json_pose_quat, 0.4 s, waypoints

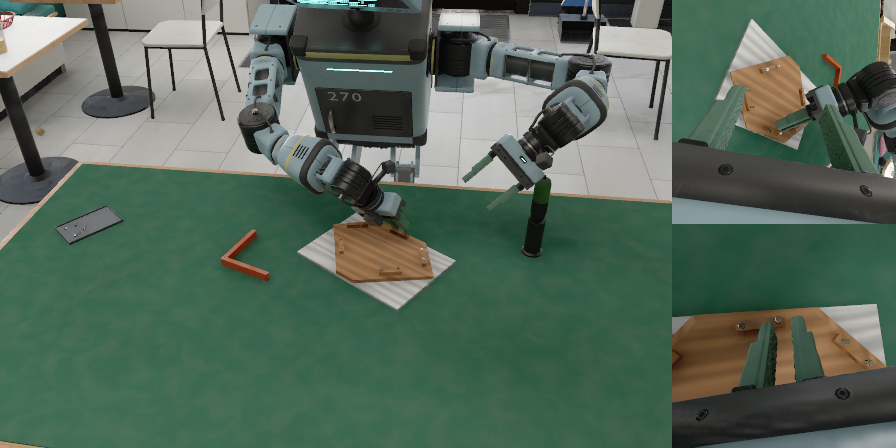R 495 143 826, -39 48 -78, 44 84 30, 15. L 575 317 984, 33 -72 -61, -26 -69 67, 69. Base. Camera 1770 258 1752, -79 -17 -59, -18 98 -4
{"right": {"position": [0.495, 0.143, 0.826], "rotation": [0.250, -0.183, -0.927, -0.212], "gripper": 0.015}, "left": {"position": [0.575, 0.317, 0.984], "rotation": [0.387, 0.897, -0.053, 0.208], "gripper": 0.069}, "base": [0.000, 0.000, 0.000]}

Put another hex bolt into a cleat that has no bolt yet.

{"right": {"position": [0.496, 0.142, 0.851], "rotation": [0.251, -0.183, -0.927, -0.212]}}
